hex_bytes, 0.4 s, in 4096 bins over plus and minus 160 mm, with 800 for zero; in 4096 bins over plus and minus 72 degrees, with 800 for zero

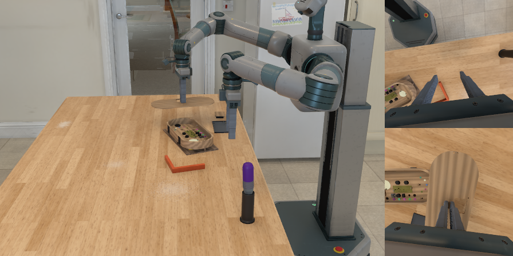R -52 680 2129, 0 100 -1, -23 1 97, 7. L 134 620 1559, -1 100 0, 3 0 -100, 70. Base. Camera 1562, 0 36 93, 100 1 0

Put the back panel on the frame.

75A5907D57F6802565F47800800800800800800735800800800
